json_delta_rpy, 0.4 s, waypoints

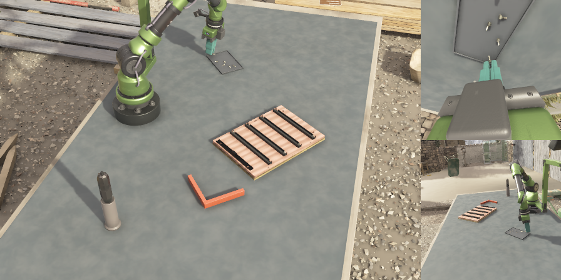R 151 412 34, -16 3 -99, -22 -98 0, 5. Camera 716 -1380 1203, -23 71 -66, 96 29 -2

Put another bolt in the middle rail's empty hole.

{"arm": {"position": {"x": 24.9, "y": -44.2, "z": 39.8}, "rotation": {"roll": 1.6, "pitch": 7.5, "yaw": 15.8}, "grip": 0.05}}
